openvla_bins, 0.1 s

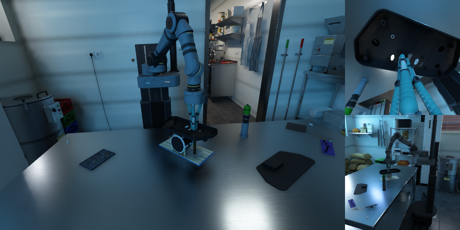R 113 63 871, 5 93 37, -96 15 -25, 6. Base. Camera 512, -5 -93 -37

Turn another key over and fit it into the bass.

128 130 129 128 128 128 16 128 128 128
